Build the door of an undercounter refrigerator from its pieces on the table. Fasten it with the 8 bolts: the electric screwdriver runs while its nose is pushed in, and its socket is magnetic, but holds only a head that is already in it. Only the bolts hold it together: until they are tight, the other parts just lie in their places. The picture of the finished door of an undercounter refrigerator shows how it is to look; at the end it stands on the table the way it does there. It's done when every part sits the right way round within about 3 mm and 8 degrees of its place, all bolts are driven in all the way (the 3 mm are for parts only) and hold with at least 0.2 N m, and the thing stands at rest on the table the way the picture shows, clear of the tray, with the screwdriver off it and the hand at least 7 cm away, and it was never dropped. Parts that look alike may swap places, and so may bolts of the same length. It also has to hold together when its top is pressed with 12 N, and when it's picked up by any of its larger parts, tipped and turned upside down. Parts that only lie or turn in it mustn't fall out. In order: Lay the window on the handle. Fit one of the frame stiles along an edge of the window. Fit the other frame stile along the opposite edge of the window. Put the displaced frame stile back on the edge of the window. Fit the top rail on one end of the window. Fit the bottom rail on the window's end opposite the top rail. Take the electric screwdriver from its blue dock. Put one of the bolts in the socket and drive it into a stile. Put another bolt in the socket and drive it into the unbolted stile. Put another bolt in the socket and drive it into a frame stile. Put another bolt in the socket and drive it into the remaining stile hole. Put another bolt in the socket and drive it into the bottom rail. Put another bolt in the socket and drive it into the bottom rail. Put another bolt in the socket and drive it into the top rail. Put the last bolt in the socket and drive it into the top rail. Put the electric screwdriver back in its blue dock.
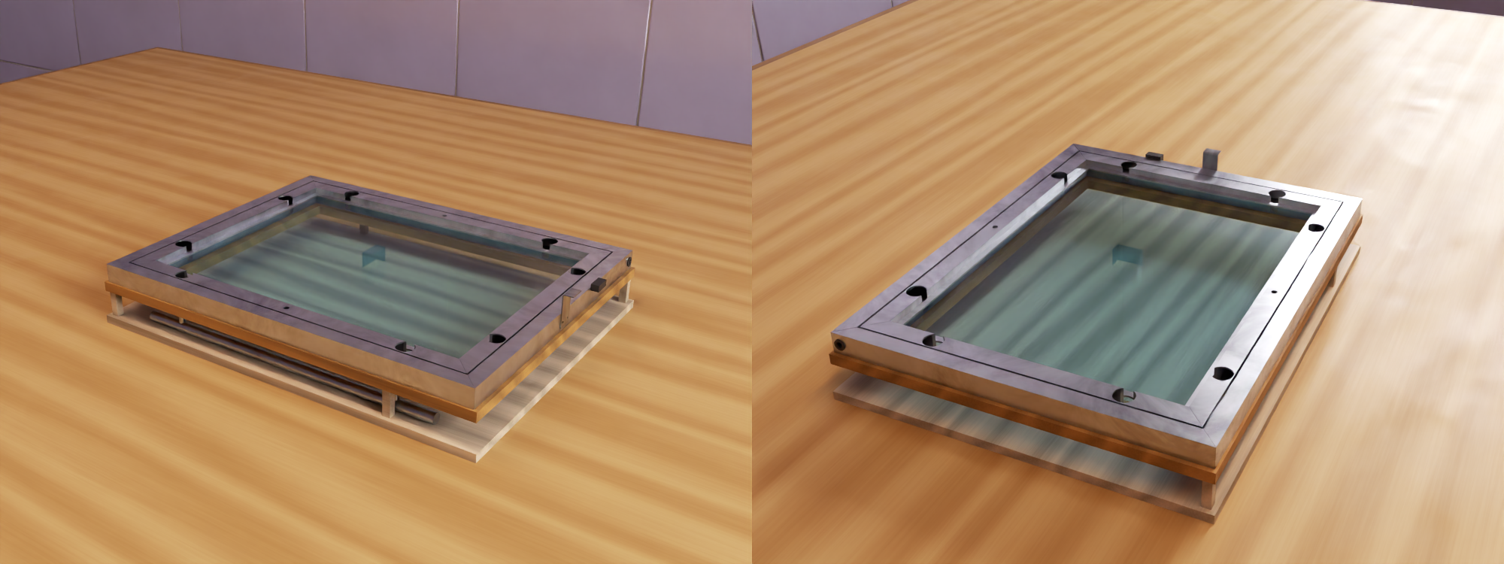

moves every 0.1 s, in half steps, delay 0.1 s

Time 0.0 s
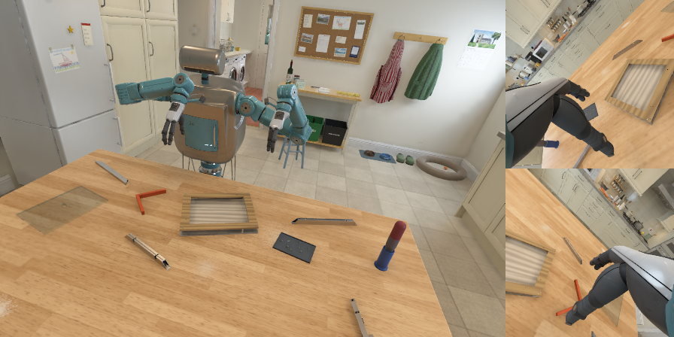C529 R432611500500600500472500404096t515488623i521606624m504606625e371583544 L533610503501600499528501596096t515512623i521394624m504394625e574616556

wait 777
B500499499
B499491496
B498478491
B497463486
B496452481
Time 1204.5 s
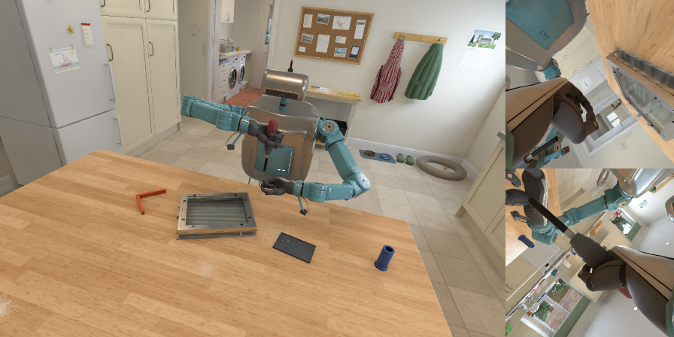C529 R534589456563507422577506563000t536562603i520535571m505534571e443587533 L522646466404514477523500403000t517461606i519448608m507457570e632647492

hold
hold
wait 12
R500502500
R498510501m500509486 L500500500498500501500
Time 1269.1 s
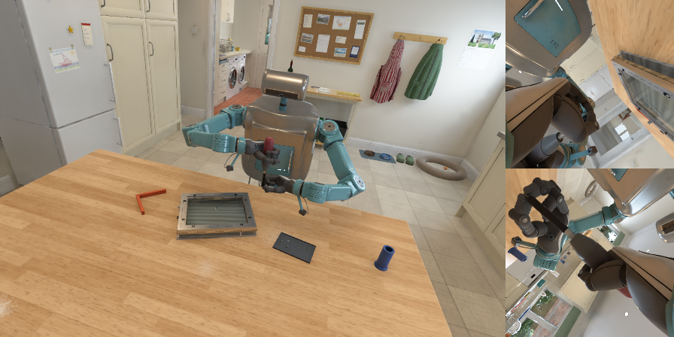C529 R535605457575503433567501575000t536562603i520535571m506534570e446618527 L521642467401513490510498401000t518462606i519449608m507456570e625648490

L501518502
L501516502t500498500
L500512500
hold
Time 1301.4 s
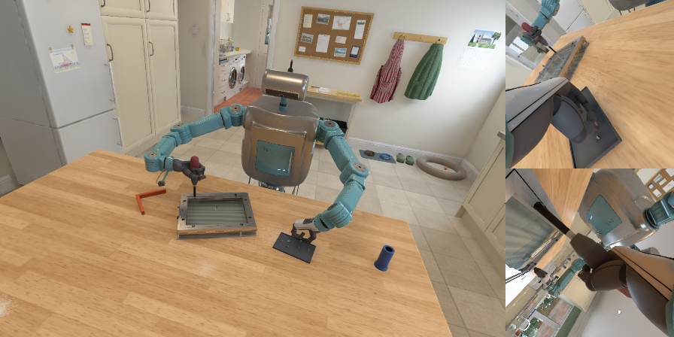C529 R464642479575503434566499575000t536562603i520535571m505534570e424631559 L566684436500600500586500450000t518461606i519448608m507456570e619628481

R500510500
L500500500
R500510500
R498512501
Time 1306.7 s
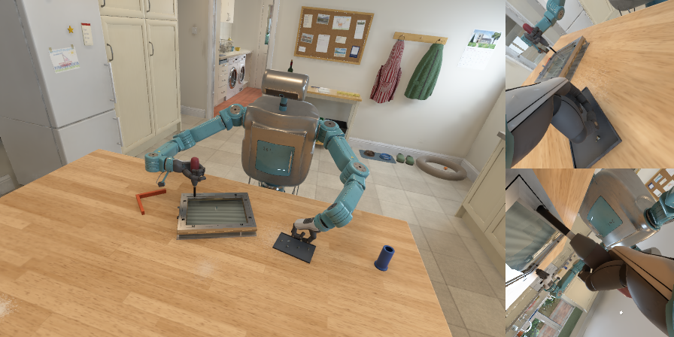C529 R464643479575504434566499575000t536562603i520535571m505534570e428639558 L565683436500600500586500450000t518461606i519448608m507456570e619627480

R500476500 L497474503498502505500
R506462498 L490468508493504509500
R513448495 L484466514490508514500
R531446491500502500500m500510488 L480470520486512520500
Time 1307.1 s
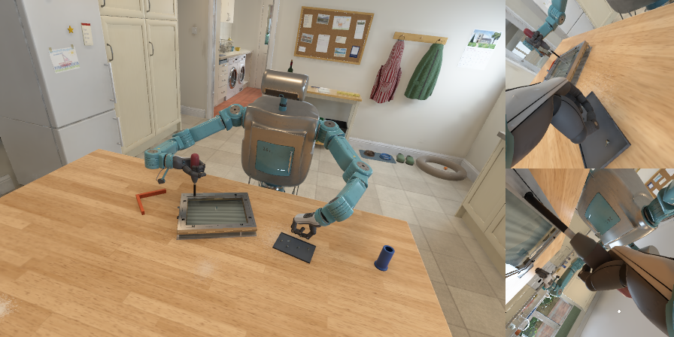C529 R466634478575503434566499575000t536562603i520535571m506534570e427637558 L562676438492599494584504446000t518461606i519448608m507456570e624626481

R545446484500504500500 L475474524484514525500
R563446480500504500500 L473476527482514526500
R577446477501506502500 L472476527480514526500
R584446474501506502500 L470478528480514528500
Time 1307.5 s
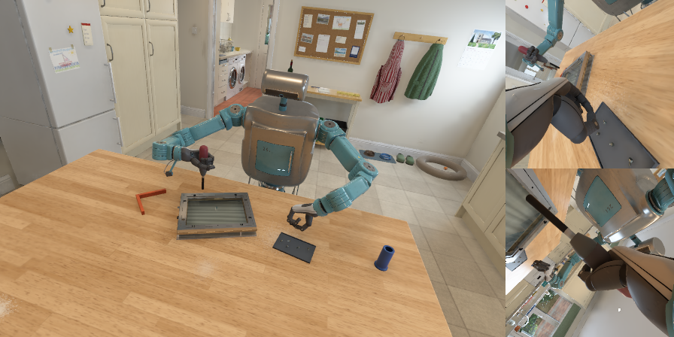C529 R477624474573503432568500573000t536562603i520535571m506534570e428636555 L556671442475595483578509438000t518461606i519448608m507456570e632629484

R584446474500506500500 L470478528480516528500
R584446474502506499500 L472478527480516528500e524510513
R585448476503506501500 L472478527480516528500
R582446475501506502500 L473480527482514526500
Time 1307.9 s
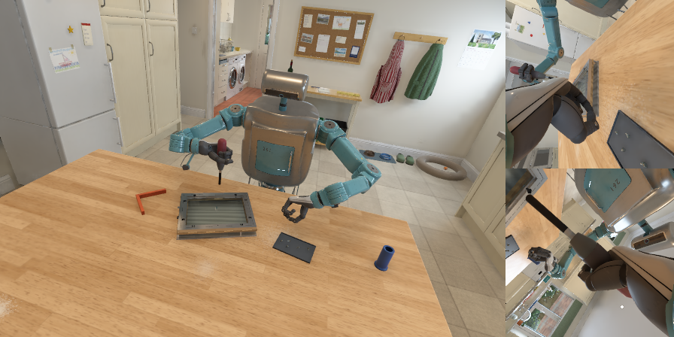C529 R498612468570503429571500570000t536562603i520535571m506534570e431633548 L548665448452583473566514426000t518461606i519448608m507456570e637632487

R582446473500506500500 L472478527482514526500
R581446471500508500500 L471478525480516528500
R583446472501508502500m499510488 L473480525480516528500
R583446472501506502500 L471480525480516526500
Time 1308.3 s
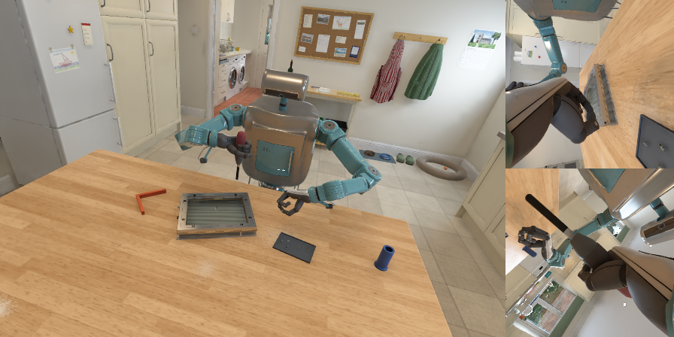C529 R513602462567502426574500567000t536562603i520535571m506534570e436628538 L542660452435570469556515418000t518461606i519448608m507456570e639636490

R582446473502506499500 L469480526480516526500
R576452475502506499500 L469482526480514528500
R567458478501506502500 L469482526480514528500
R550468484 L469480526480516526500
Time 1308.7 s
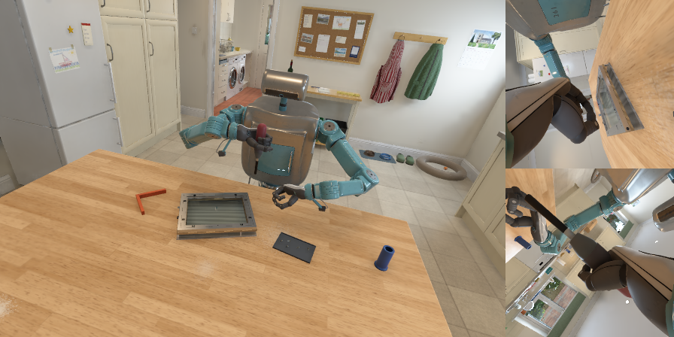C529 R529591457564502423577500564000t536562603i520535571m505534570e444620528 L534655458420551468543512411000t518461606i519448608m507456570e638642492

R532478488501504502500m501510489 L468480524480516526500
R515488495 L468480524480514528500e483522506
R506494498 L468478522480514528500
L470480522482514526500
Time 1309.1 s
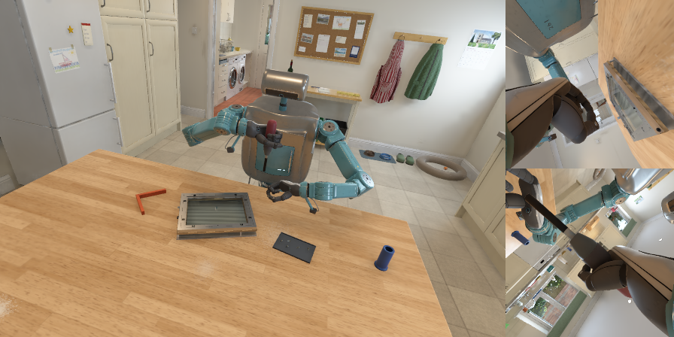C529 R533588455563503422578500563000t536562603i520535571m506534570e447617526 L527650463409529472531506405000t518461606i519448608m507456570e634647493

L471484521484512521500
L479486514488510515500
L486490509491506512500
L493496505
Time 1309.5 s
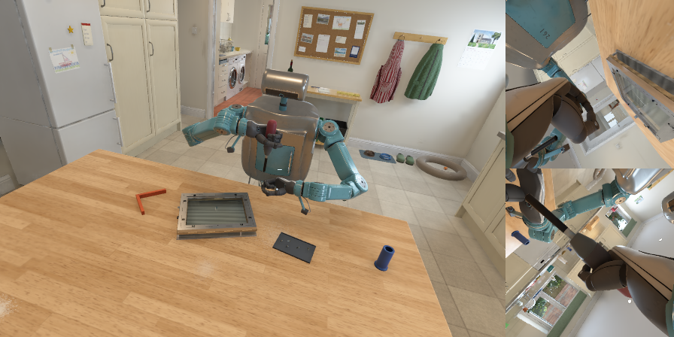C529 R533588455563503422578500563000t536562603i520535571m506534570e447617526 L522646466404515477524500403000t518461606i519448608m507456570e630650494

L497500503499502503500
Rm500510489
L500500500
hold
hold
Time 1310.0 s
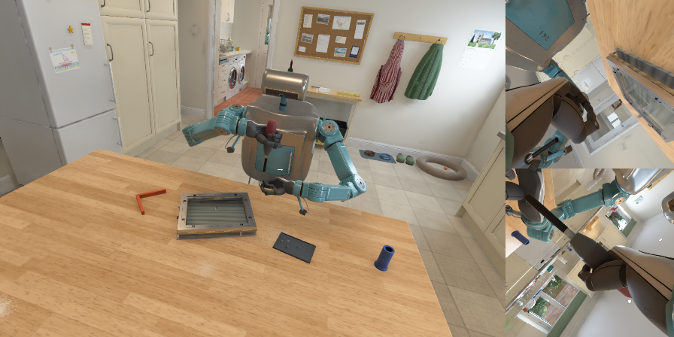C529 R533588455563503422578500563000t536562603i520535571m506534570e447617526 L521646466404514478523500403000t518461606i519448608m507456570e629651494

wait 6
Lt499499500
hold
hold
hold
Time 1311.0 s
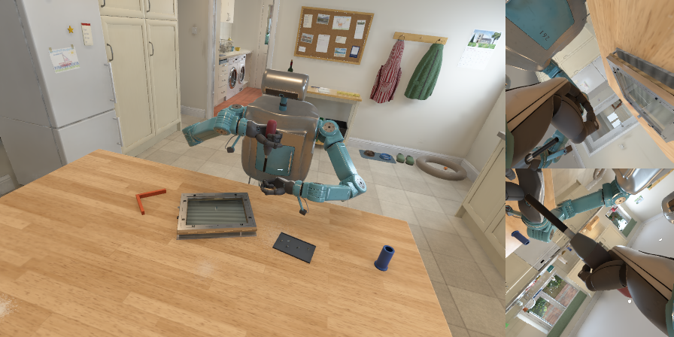C529 R533588455563503422578500563000t536562603i520535571m506534570e447617526 L521646466404514478523500403000t517461606i519448608m507456570e629651494

Rm500511490
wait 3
Rm500510489
hold
hold
Ri502512485
R500500500
R501508502502496499500 L500500500500504500500
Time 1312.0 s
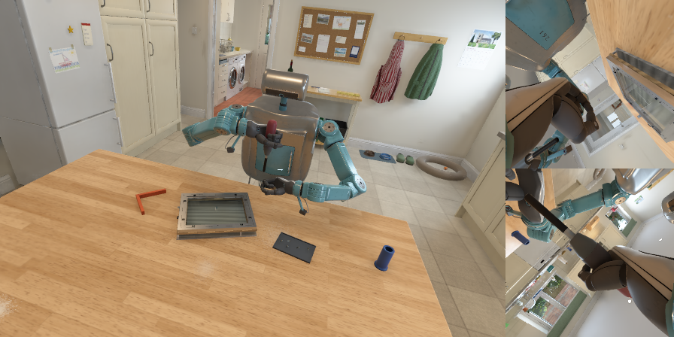C529 R533588455563503422578500563000t536562603i520535571m505534570e447617526 L521646466404514478523500403000t517461606i519448608m507456570e629651494

R503518503502492499500 L500500500500510500500
R503530503502488499500 L502498499499518498500
R506540504500482500500 L502498499499522498500
R506546506499480498500 L499500498499524498500
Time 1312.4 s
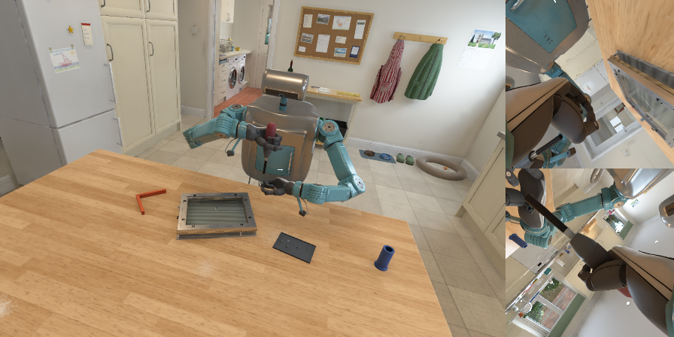C529 R534595456569502428572499569000t536562603i520535571m505534570e449622525 L521646467402514489511500401000t517461606i519448608m507456570e625650492

R506548506501482497500 L499500498500524500500
R506542504502486499500 L500500500500520500500
R503530503501490502500 L500500500500512500500
R501518502501494502500
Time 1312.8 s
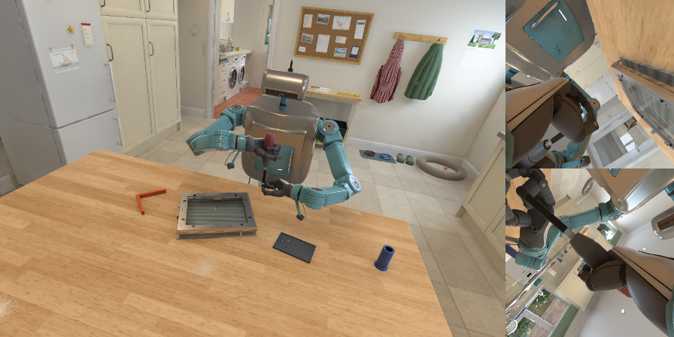C529 R535603457576501435565498576000t536562603i520535571m505534570e452628525 L521646467401515502498500400000t517461606i519448608m507456570e619648489

R501512502 L500500500499502498500
Lt501499500
hold
L501498502
